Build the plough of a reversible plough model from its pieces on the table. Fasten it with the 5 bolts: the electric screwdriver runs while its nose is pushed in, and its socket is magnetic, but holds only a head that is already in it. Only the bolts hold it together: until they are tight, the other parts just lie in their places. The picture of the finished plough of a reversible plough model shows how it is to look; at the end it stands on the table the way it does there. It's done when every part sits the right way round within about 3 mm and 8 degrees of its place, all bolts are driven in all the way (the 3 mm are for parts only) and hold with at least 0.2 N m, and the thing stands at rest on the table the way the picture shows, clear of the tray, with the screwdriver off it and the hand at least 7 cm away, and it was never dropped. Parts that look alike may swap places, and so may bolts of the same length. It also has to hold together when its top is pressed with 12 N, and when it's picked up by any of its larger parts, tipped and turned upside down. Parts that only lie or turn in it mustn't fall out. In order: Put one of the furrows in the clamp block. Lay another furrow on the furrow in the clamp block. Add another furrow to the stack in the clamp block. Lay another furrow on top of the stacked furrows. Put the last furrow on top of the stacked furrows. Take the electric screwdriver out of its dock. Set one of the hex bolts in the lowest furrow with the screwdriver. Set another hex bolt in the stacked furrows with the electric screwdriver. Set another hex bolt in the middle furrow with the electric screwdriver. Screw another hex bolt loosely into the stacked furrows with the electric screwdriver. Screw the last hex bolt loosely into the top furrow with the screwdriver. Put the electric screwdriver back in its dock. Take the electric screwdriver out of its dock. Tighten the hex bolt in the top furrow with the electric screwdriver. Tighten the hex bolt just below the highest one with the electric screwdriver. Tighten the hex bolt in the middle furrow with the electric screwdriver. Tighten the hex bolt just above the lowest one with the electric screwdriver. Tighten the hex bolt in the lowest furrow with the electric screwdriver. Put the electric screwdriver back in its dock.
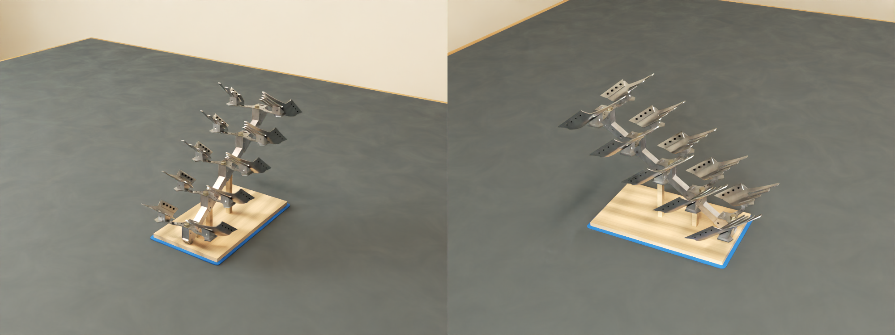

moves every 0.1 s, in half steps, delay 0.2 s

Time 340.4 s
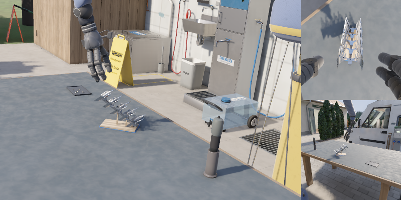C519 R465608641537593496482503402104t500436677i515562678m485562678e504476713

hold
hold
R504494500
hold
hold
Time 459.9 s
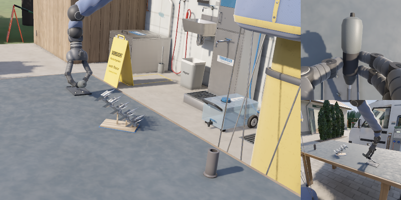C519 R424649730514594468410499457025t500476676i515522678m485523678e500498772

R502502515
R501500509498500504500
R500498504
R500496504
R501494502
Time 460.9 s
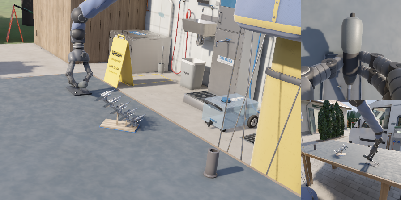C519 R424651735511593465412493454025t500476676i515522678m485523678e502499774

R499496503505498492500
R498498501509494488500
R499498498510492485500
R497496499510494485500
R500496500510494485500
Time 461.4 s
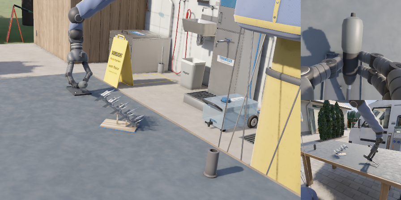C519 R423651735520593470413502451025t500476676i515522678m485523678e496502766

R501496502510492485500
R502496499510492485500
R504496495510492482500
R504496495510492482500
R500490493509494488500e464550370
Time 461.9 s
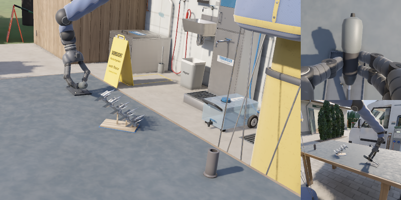C519 R423652735533592478417517447025t500476676i515522678m485523678e486508746

R500488493
Rt500520492
R515494498
R517492494e496508481
R515490491502500499500
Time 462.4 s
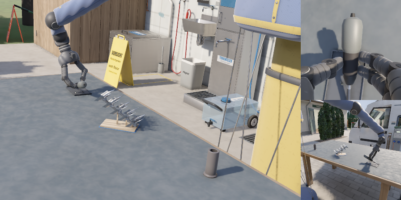C519 R421651735540590483420525445025t500476676i515522678m485523678e482512733

R514488492500500500500
R515488493498502504500
R516486495495504508500
R517486494491506512500
R516486492490508515500
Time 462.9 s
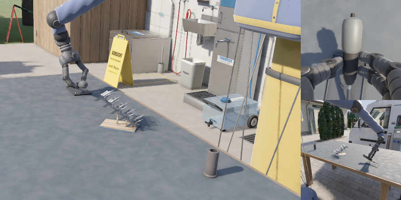C519 R423650733538591482419523445025t500476676i515522678m485523678e485506744

R515488491489508516500
R513488487489508516500
R512488488489508516500
R509488492490506515500
R507492496494504509500
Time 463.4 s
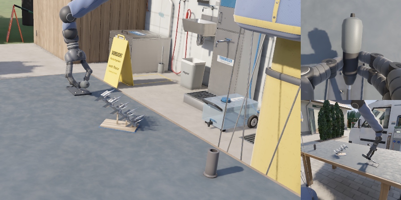C519 R426648730524593473414508449024t500476676i515522678m485523678e496499767

hold
hold
hold
hold
hold
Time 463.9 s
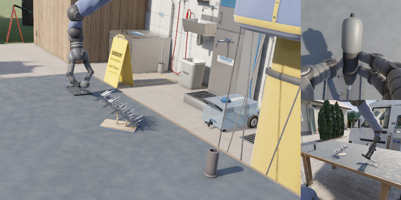C519 R426648729518593469413501451024t500476676i515522678m485523678e499498771

hold
hold
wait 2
R503494501
hold
hold
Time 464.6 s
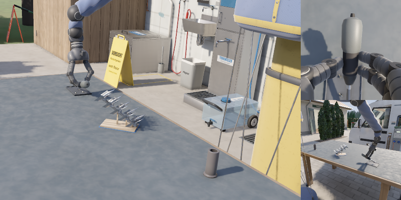C519 R426648729518593469413501451024t500476676i515522678m485523678e499498771

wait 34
Rt500520493
hold
hold
hold
hold
hold
hold
hold
hold
hold
hold
hold
hold
hold
hold
hold
hold
hold
hold
hold
R504490500500498500500
R509482504501492502500
R519478512502484503500
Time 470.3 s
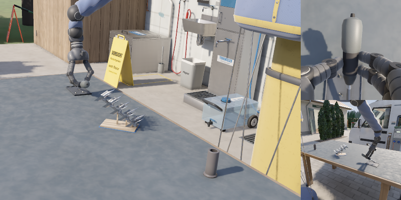C519 R426648729519593469413501451024t500476676i515522678m485523678e499498771

R534488526504466502500
R546498538504450502500m500485494
R545500548504442502500
R543500560504438500500
R537496564503436498500t500520492
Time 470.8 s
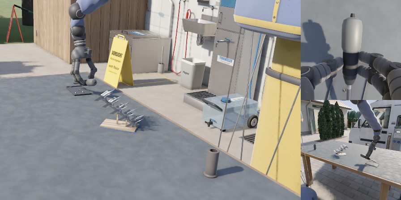C519 R434646736524595478431500427024t500476676i515522678m485523678e500494773

R530492566501436495500m500485495
R521488569500436493500
R512488565499440491500
R505488558498448489500
R502492546499458491500
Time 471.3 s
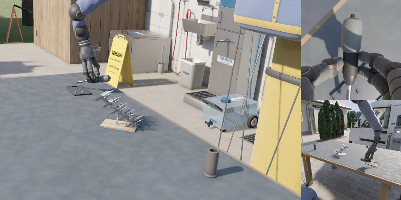C519 R442646755535594496485502401024t500476676i515522678m485523678e497493769

R500504528500474496500
R500512512501486497500
hold
hold
hold
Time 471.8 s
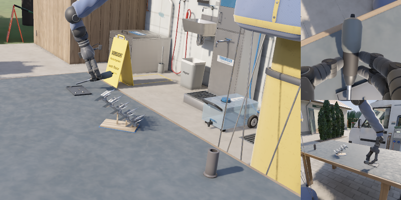C519 R442648764540592505513500401024t500476676i515522678m485523678e493496764

hold
hold
hold
hold
hold
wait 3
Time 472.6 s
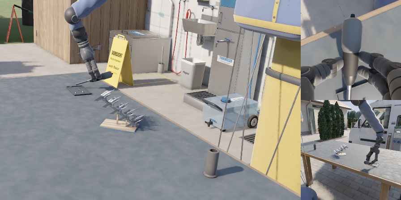C519 R442648764540592505512500401024t500476676i515522678m485523678e493496764

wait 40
R502496499
R492498498501500497500
R482502497
R476504496502500496500
R482506497e469538430
R488504496
R492498498
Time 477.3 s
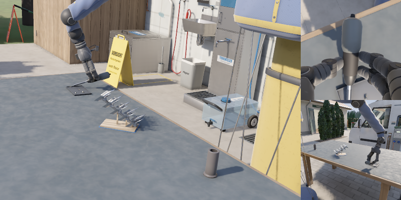C519 R437650763542590506512501401024t500476676i515522678m485523678e488501753

R493496497500498500500
R493494497500496500500
R495494496
R495496496503498501500
R495496496502498499500
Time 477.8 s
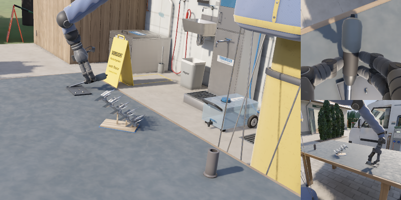C519 R434650763542591506514500401024t500476676i515522678m485523678e486503749

R495494496500498500500
R498494497500498500500
R504494500
R508494502
R512494504
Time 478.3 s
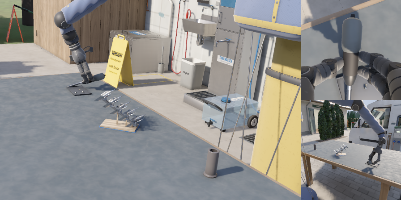C519 R432651762542590507516501401024t500476676i515522678m485523678e485505745

R515494505
R516494507
hold
hold
R506494499
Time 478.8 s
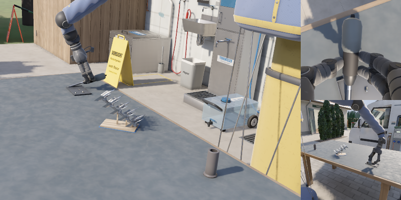C519 R434651764542590508516501401024t500476676i515522678m485523678e486503749

hold
hold
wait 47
R505494497505498501500
R504492495513496502500
R502492492518492503500
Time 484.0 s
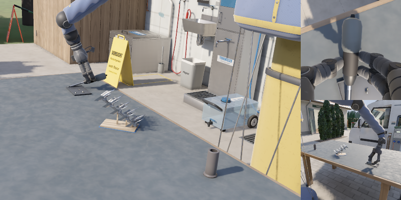C519 R434651764541591510517504401024t500476676i515522678m485523678e486503749

R503492489521492504500i500482493
R504492491523492503500
R500494493521492504500
R499496494515494502500
R501498497510496501500
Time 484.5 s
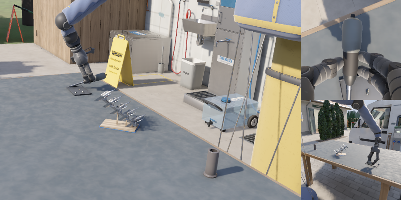C519 R433650762537588530523522405024t500476676i515522678m485523678e484501746

R501498497
R501496497
R500494500
R500494500
hold
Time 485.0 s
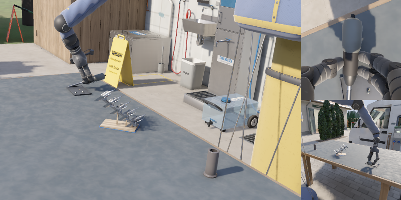C519 R432651762536587533524525406024t500476676i515522678m485523678e483502743

R502494499
hold
R502494499
R501494502493504500500
R501492502486506497500
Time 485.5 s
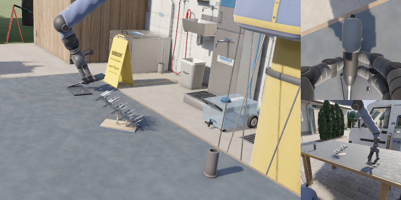C519 R432651762536587533525525406024t500476676i515522678m485523678e483502742

R500492504482508497500
R502494503482508497500
R503494505482508497500
R501494502482508497500
R501492502482508497500
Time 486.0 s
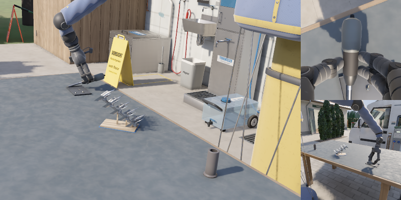C519 R432651762541590516519509402024t500476676i515522678m485523678e484504744

R501494502482506497500t500519493m500484494
R502496503482506497500
R504496502482508497500e496548455
R505494501482508497500
R504494502482508497500e499548452
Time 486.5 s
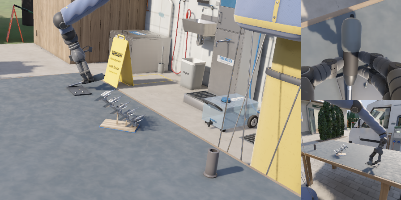C519 R431651763544590496512490401024t500476676i515522678m485523678e485510741

R505494501483508499500
R504492500483508499500
R505494501482508497500
R504494500482508497500
R505494501482508497500
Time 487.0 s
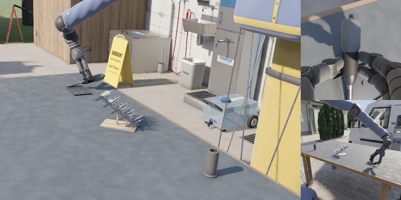C519 R431651764546587480505475403024t500476676i515521678m485523678e485519735

R504494502483508499500
R505496501483508499500
R505494501483508499500
R504494500488506500500e522532513
R505492497
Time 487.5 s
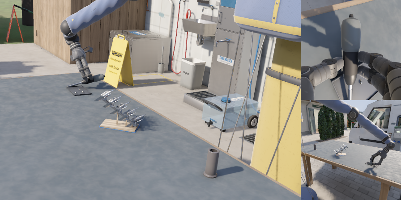C519 R431651764546581463498459409023t500476676i515521678m485523678e489526737

R507490496498502501500
R510490497
R512488497
R513486499501500502500
R514484501507498503500
